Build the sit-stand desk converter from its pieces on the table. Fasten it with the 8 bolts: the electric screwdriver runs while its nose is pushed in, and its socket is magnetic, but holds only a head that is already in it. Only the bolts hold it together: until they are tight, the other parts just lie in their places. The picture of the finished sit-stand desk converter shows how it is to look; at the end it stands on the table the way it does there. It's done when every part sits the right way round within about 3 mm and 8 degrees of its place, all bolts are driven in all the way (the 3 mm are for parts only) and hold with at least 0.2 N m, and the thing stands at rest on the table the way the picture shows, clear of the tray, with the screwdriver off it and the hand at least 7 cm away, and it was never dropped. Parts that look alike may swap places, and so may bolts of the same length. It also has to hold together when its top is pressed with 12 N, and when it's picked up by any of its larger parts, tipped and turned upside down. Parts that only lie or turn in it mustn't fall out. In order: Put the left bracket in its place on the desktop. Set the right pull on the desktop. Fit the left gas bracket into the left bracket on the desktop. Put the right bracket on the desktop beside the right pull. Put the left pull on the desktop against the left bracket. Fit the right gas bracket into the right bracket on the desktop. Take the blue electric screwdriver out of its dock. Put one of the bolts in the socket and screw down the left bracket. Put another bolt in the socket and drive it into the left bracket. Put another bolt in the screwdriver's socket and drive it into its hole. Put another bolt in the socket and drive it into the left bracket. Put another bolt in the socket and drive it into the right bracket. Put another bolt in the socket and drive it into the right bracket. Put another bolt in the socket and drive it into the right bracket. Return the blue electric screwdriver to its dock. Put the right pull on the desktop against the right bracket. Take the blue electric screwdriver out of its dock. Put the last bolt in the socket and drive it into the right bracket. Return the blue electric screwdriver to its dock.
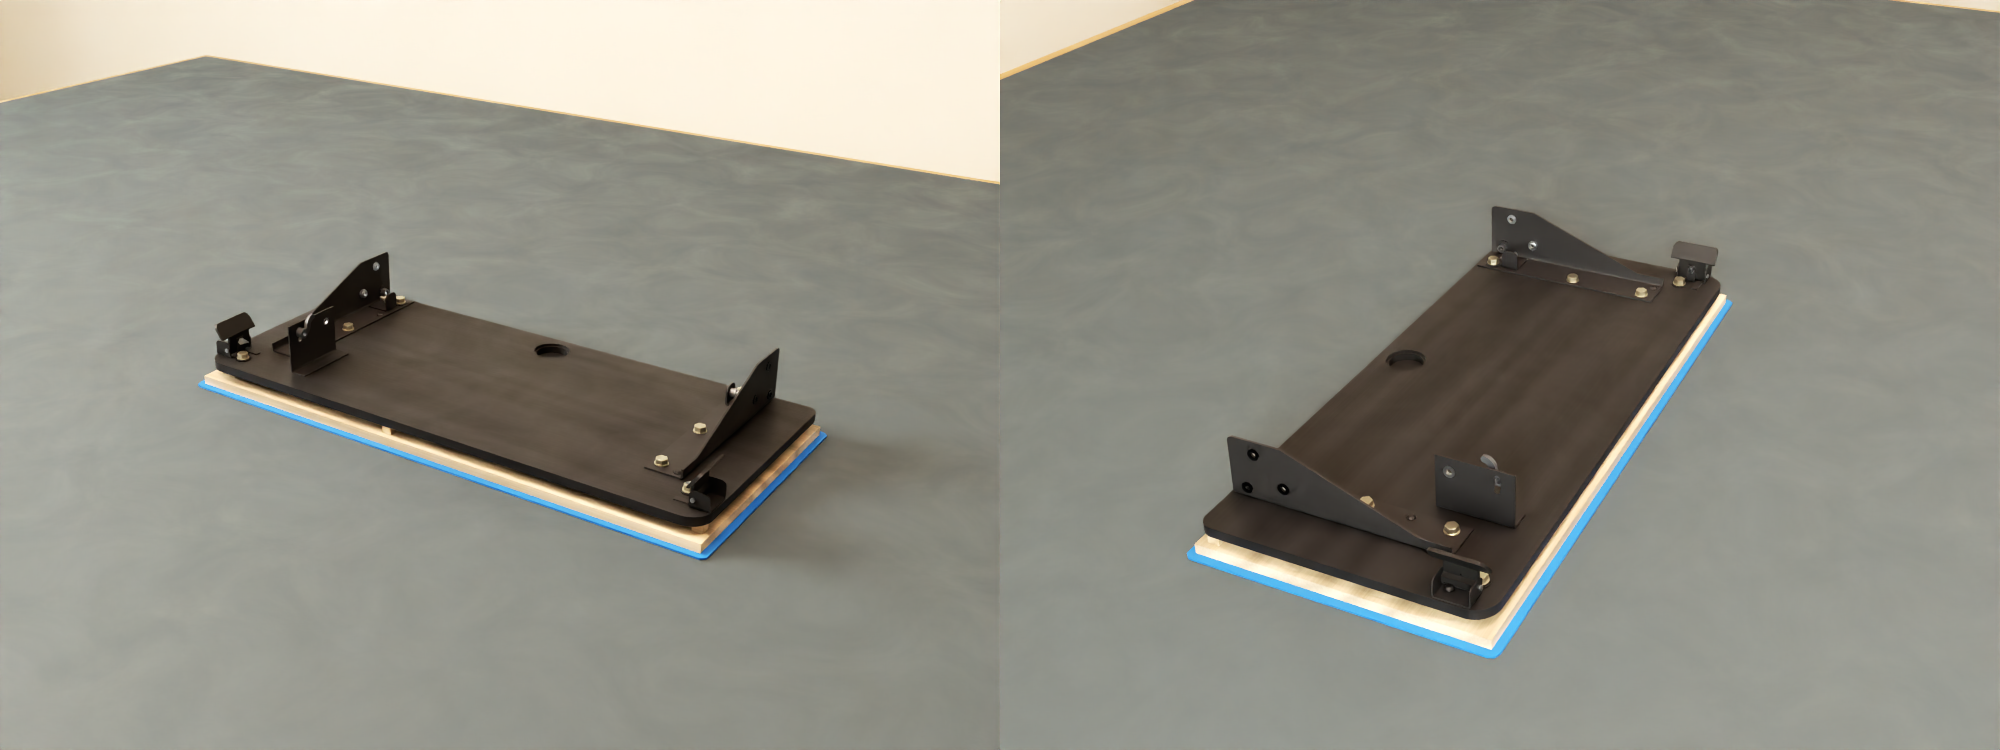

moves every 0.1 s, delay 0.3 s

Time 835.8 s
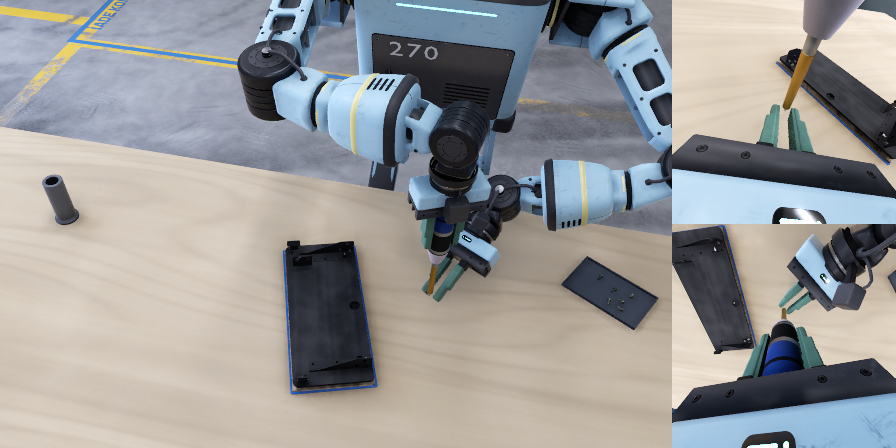C546 R543688426500600499598500522035e476637465 L543723426439548437427499569014e648671453

R501492500 L505501506
R501491500 L505501505
R500492500
R500494500 L501500501
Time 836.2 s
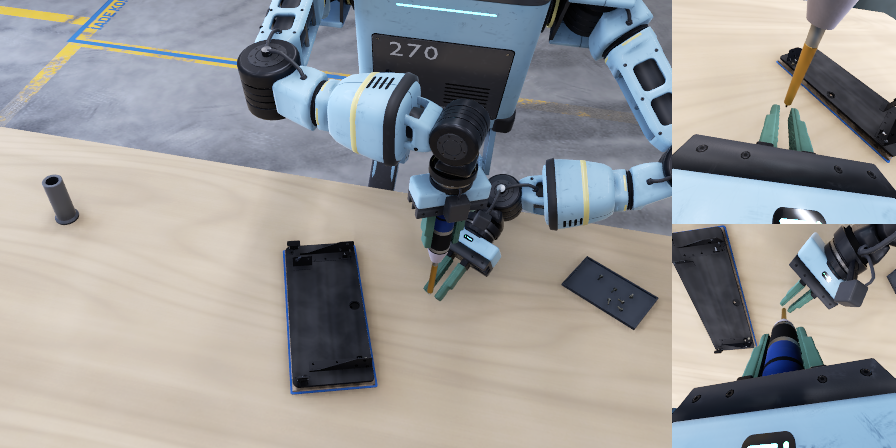C546 R543687426500600499598500522035e476636465 L544723427439548437427499569014e649671454

hold
hold
hold
hold
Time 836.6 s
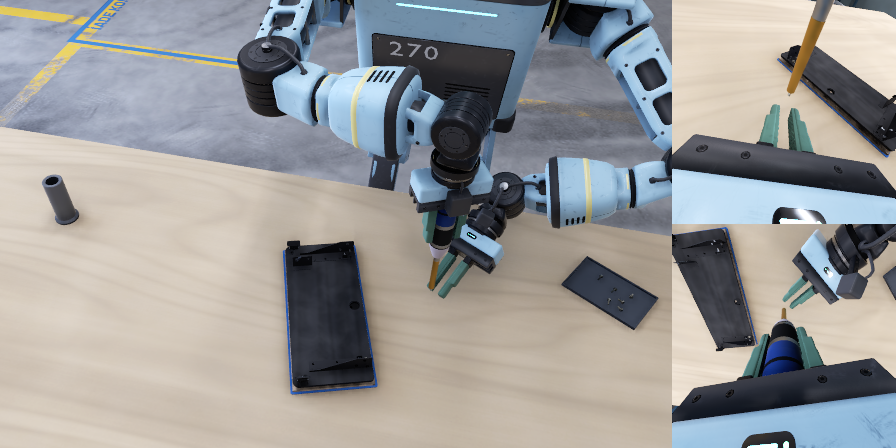C546 R543684426500600499598500522035e476635465 L545723429439548437427499569014e651672455

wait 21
L500500500500500500503
R497499498 L502499500502499501500
R493499496 L505497500504497503497
R487500492 L510494501508495505500e509493501
R482500488 L515492502513492507500
R476500483 L520489502517488509500
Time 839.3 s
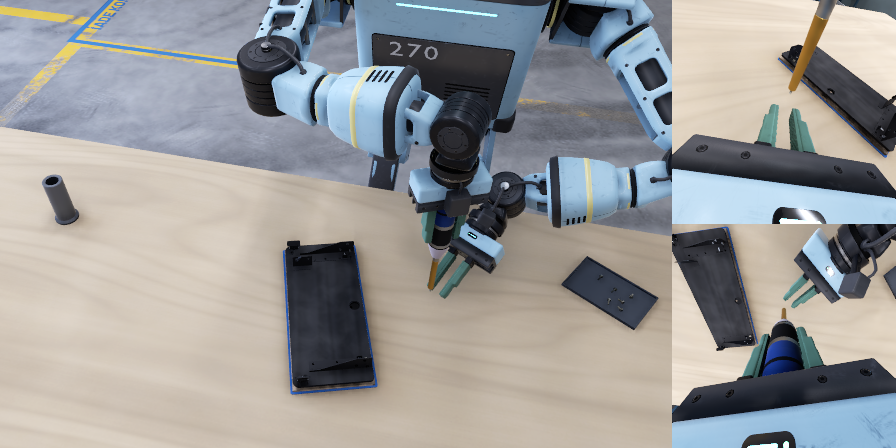C546 R542684425500600499598500522035e476635465 L546723429440549437427497568017e651672455

R471500479 L523489503521486511500
R468500477501500500500 L526491504523484512500
R467501477 L528494504523482512500
R466501477 L528497504522481512500
